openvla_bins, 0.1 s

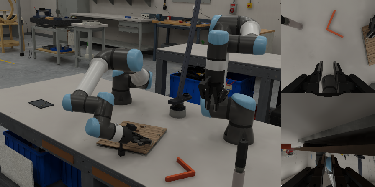R 24 216 1514, 80 27 53, -47 -27 84, 14. L 291 46 1344, -3 96 28, -75 -20 63, 28. Camera 698, 3 -96 -29

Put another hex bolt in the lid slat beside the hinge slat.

125 119 129 125 129 128 31 128 128 128 128 128 128 83
